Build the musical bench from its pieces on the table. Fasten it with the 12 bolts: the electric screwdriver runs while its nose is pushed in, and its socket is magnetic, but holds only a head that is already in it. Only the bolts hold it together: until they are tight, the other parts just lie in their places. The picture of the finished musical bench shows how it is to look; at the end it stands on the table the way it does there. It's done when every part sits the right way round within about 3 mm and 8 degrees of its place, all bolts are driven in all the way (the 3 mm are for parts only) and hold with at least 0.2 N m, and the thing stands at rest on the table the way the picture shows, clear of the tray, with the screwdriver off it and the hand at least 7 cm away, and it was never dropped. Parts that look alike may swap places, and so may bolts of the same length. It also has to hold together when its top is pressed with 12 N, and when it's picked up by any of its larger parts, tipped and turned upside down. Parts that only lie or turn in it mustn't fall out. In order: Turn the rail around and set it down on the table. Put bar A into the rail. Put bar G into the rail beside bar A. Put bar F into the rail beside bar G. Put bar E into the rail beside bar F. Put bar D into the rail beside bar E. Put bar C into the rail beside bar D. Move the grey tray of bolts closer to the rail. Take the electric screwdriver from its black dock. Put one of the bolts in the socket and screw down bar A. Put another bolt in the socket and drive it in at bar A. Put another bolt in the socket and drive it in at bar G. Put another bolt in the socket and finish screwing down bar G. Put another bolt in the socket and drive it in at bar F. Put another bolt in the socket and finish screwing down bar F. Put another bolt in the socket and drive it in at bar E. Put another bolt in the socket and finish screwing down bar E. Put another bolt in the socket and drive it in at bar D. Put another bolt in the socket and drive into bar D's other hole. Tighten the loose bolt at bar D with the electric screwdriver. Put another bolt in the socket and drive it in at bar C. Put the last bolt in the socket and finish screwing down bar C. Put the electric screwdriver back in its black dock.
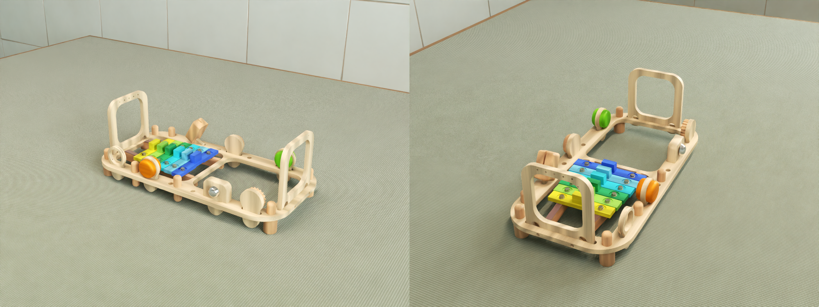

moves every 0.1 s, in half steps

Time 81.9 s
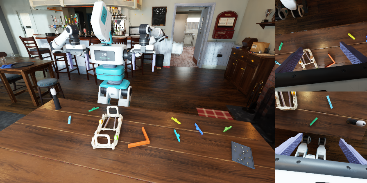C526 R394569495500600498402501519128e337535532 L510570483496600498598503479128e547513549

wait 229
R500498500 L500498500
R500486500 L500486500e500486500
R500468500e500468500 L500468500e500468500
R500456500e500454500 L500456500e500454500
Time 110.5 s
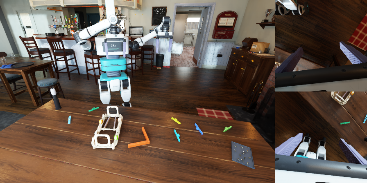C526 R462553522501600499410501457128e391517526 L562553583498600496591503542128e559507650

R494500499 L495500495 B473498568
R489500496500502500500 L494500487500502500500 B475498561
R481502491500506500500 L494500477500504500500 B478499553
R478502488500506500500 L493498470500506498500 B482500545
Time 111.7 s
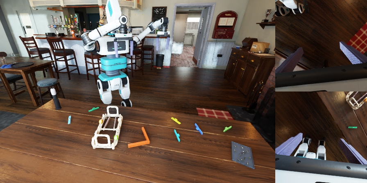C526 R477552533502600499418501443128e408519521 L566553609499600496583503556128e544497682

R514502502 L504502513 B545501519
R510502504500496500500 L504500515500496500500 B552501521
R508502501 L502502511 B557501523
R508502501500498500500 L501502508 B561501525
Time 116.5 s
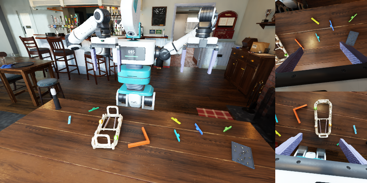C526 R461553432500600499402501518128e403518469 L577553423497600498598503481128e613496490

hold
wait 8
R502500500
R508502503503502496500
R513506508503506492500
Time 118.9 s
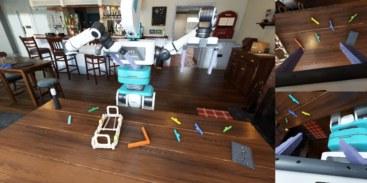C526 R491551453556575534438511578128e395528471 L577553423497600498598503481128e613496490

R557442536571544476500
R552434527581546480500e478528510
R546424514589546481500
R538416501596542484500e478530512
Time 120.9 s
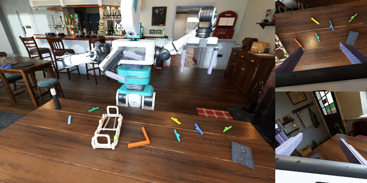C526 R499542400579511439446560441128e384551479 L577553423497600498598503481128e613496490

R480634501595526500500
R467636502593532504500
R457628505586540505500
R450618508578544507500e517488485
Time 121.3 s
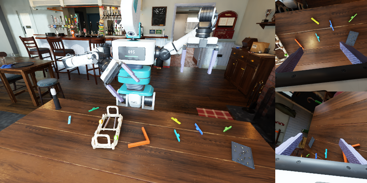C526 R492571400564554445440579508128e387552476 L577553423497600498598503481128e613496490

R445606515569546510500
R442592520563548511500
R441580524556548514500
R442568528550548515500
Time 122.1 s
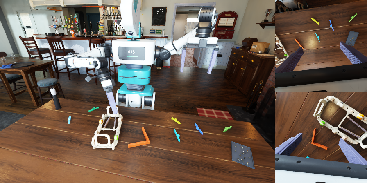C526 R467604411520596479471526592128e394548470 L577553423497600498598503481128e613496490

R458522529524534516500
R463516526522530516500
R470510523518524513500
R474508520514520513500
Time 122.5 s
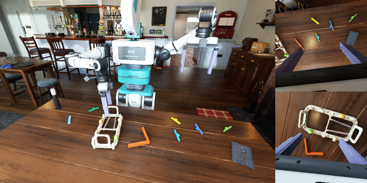C526 R459608417505600493492508599128e396547469 L577553423497600498598503481128e613496490

R479506517510516510500
R483504513507512507500
R488502508505508505500
R495500503504504503500
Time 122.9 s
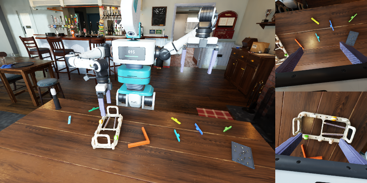C526 R455609420499600499502501600128e397547469 L577553423497600498598503481128e613496490

hold
R500500500
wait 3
L502500500
L508502501
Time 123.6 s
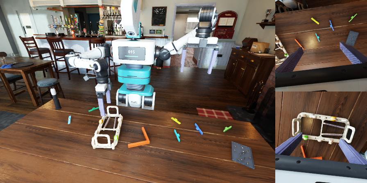C526 R455609420499600500502501600128e397547468 L577553423497600498598503481128e613496490

L516506503
L526512504498498498500e508506514
L533516506498496498500e511506520
L541520507e514512523
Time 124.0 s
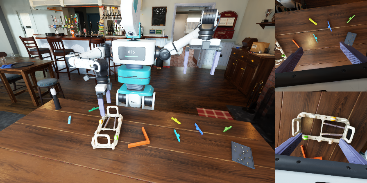C526 R455609420499600500502500600128e397547468 L582556424498600497598502482128e615498493

L547526510498498498500e520516526
L551532513e521520528
L552540517e523526528
L551548519e523532528
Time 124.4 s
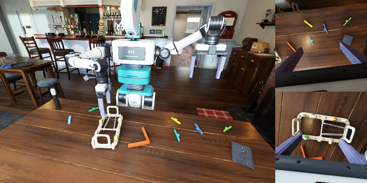C526 R455609420499600500502501600128e397547468 L593563427498600496599501483128e620503499

L549552521500502498500
L541560521502506498500e522538524
L533566520504510501500
L525572521504512503500e521544518
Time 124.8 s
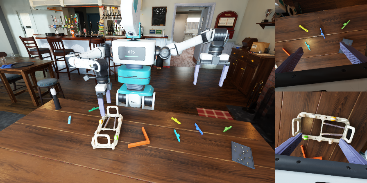C526 R455609420499600500502501600128e397547468 L603577431498600497598502479128e626512504

L513576519504514503500e520550514
L503576517504518501500e517552507
L492576513502520500500e516552503
L482572509502524502500e513550496
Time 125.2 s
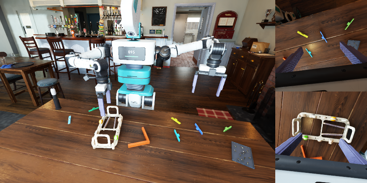C526 R455609420499600499502501600128e397547468 L604594435495600499594504466128e630523506

L474570508502526502500e510550490
L467566504502528502500e507548485
L461558501502530502500e503540480
L460552499500530500500e499536480
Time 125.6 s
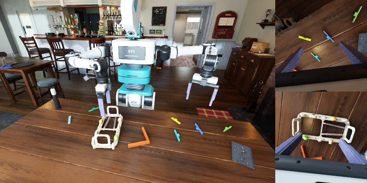C526 R455609420499600500502501600128e397546468 L597608437493600502584507446128e631534503

Re500498500 L460546497498530500500
L460540499500528500500e500528478
Re500494500 L462532497498526500500
L466528498498526500500e497524481
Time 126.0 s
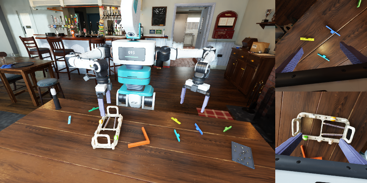C526 R455609420499600500502500600128e397547468 L588618437495600502570506429128e631539498

L470522497498522500500
L474518498498518500500
L480510497496516499500
L484510499498512500500
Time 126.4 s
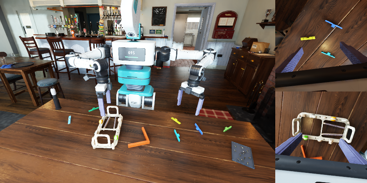C526 R455609420499600499502501600128e397547468 L582622437495600501558504419128e630543494

L490506500500508498500
L496504499500504500500e499496494
hold
L500500500
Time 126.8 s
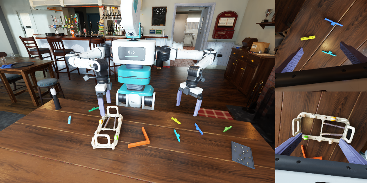C526 R455609420499600499502501600128e397546468 L581623437496600501555503416128e630543493

hold
hold
hold
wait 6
R500506500 L499506506
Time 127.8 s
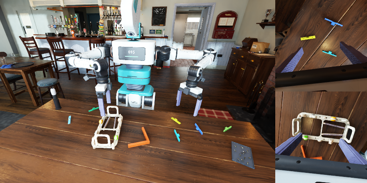C526 R455609420499600499502501600128e397546468 L581622437496600501555503417128e630543493

R500522500 L495522517
R500538500500500502480 L491536529500500500471
R500550500 L486546536
R500554500500500500460 L485550538500500498460
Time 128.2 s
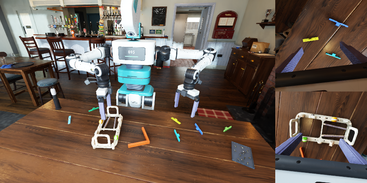C526 R455616420498600499502501600126e397550468 L579630442496600501555503417128e630542495

R498548500500500500460 L486546536500500498460
R500544500498500500460 L486542534500500500460
R502542502498500500467 L489544530500500500460
R502542502500502500461 L492548525500500500460
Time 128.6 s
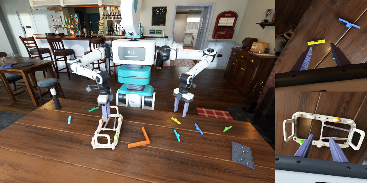C526 R455627420498600499502501600053e398556469 L576640450497600501555503417055e630543495

R500548500 L493548519500500502478
R502550500e504516501 L496538511
R502544500 L499520504500500500500
R500532498
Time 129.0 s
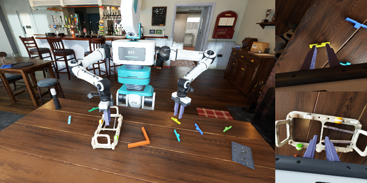C526 R455637420498600499503501600026e399560469 L575648453496600501555503417033e630546494

R500518500
hold
hold
hold
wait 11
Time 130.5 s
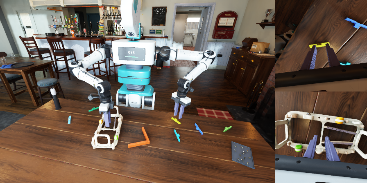C526 R455640420498600499503501600026e399561469 L575648453496600501555503417033e630546494

R500508500
R500522502500498500500
R497534504
R498538502498498500500
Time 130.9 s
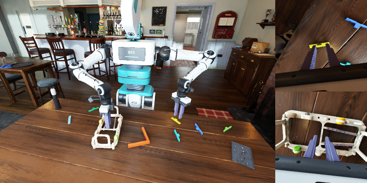C526 R455644421498600499502501600026e399563470 L575648453496600501555503417033e630546494

R498534500
R500528500
R498526500
R498526500
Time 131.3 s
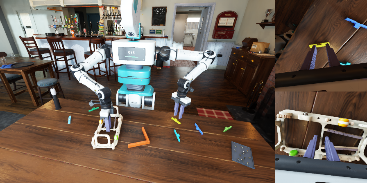C526 R454651421498600499501501600026e400567471 L575648453496600501555503417033e630546494

R500518500
R500508500
hold
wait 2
R500500500500500500474
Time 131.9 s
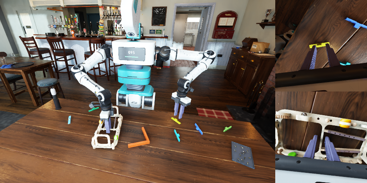C526 R454653421498600499501502600026e401568471 L575648453496600501555503417033e630546494

hold
hold
hold
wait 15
R500496500
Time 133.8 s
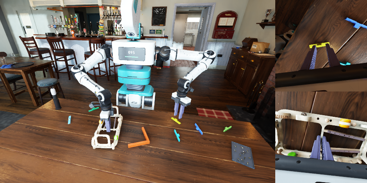C526 R454653421498600499501501600005e401568471 L575648453496600501555503417033e630546494

R500486500
R500476502500496500500
R507466509502488500500
R511464516502472500500e494476497
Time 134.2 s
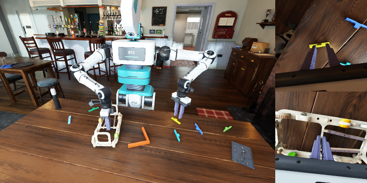C526 R455649421498600499497501600005e400566471 L575648453496600501555503417033e630546494

R513476517500442500500
R511490516500420500500
R512496514502412500500e501488496
R512498512502410500500
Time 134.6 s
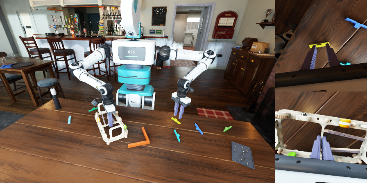C526 R458645425499600498444501583005e399562470 L575648453496600501555503417033e630545493

R512500512502410500500
R510500514500410500500e501488496
R508498512500410500500
R508498512500410500500
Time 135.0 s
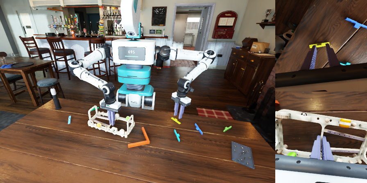C526 R461646428500600498404501527005e399560469 L575648453496600501555503417033e630545493

R510498512502408500500
R510500512500408500500e503488494
R510500514500410500500
R510500514500410500500
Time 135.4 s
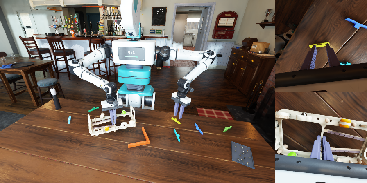C526 R463646432502600499410501457005e400558468 L575648453496600501555503417033e630545493

R510502514500410500500
R510506512500410500500e507490495
R510510510500414500500
R508514510500426500500
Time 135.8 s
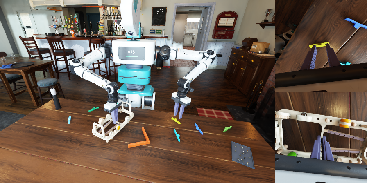C526 R465647435502600500458501409005e401557468 L575648453496600501555503417033e630545493

R505520509500454500500
R503522505500478500500
R502518502
R500512500
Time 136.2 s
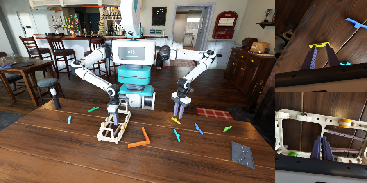C526 R466652436502600501480501402005e402559467 L575648453496600501555503417033e630545493

R500508500
R500506500
hold
hold
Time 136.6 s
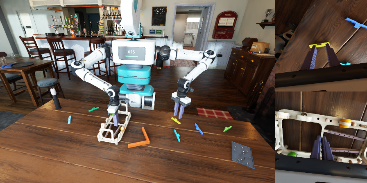C526 R466653436502600501480501402005e403560468 L575648453496600501555503417033e630545493

R500498500500498500500
hold
hold
R500500500500500500519
hold
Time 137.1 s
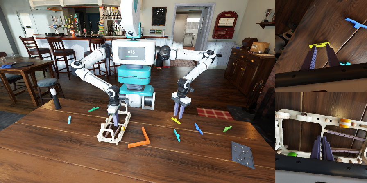C526 R466653436502600501481501402005e403560468 L575648453496600501555503417033e630545493

hold
hold
hold
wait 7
R500494500
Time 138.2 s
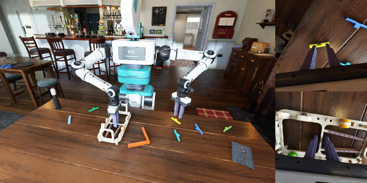C526 R466653436502600501481501402024e403560468 L575648453496600501555503417033e630545493

R500482500
R500470500
R498462500
R500462500e494474497
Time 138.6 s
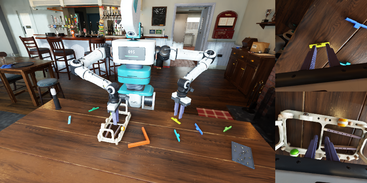C526 R466647436502600501481501402024e401557468 L575648453496600501555503417033e630545493

R502468500
R502478500
R500490500500500500500
hold
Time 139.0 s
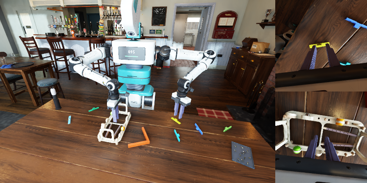C526 R466642436502600501481501402024e401554467 L575648453496600501555503417033e630545493

hold
hold
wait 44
L498506502
L495518507
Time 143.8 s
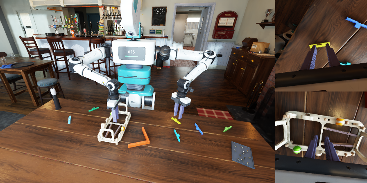C526 R466642436502600501481501402024e401554467 L575649453496600501555503417033e630545493

L492528509
L497532506
L499530504
L500520502
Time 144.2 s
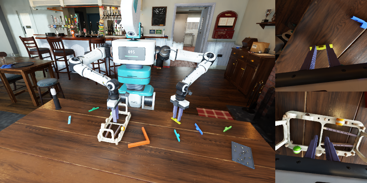C526 R466642436502600501481501402024e401554467 L574656454496600501555503417033e629549491

L500512500
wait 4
L500500500500500500468
hold
hold
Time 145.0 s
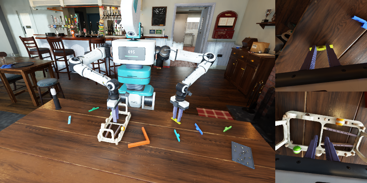C526 R466642436502600501481501402024e401554467 L574657454496600501555503417033e629550491

hold
hold
hold
hold
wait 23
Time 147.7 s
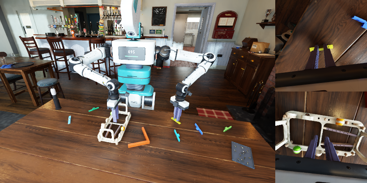C526 R466642436502600501481501402024e401554467 L574657454496600501555503417017e629550491

R487494502 L500490500
R469484505 L498474500
R442472506500516500500 L492458499500498500500
R421462509500542500500 L485448495
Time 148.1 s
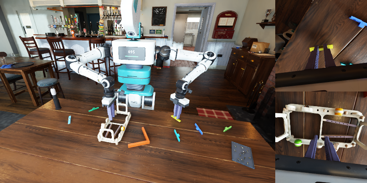C526 R457637437502600500471501404024e394552470 L573650454496600501556503417017e629547492

R409456510500564500500e429470548 L470438489500492500500
R407456510500580500500 L454428484500484500500
R410458507502588500500 L437442477502478500500
R414462505502590500500 L422470470502472500500
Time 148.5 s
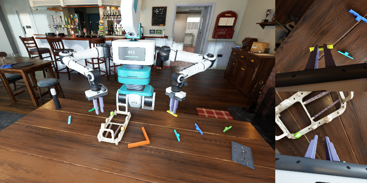C526 R436628439502600499421501439024e379546483 L561637450496600501567503425017e628550488

R414464505502590500500e454480555 L412490468500468500500e454570417
R411462511502590500500 L408498468500466500500
R410462513502582500500 L407500465500464500500
R413464509502570502500 L407500463500464500500
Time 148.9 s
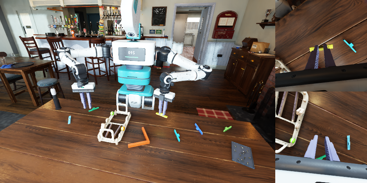C526 R417619440502600498400502500024e369543497 L540636442496600500584503446017e615566469

R426468505500548502500 L407500461498464500500
R444476505500524500500 L409500462498466500500
R469484503e493488517 L409500466500468502500
R487494502 L406498467500470502500
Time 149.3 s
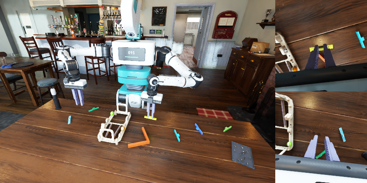C526 R406614441501600498402502517024e365540505 L519636433497600499595503470017e596575455

L408498468498478502500
L409500466498486500500
L409502464500492500500
L407502465500496502500
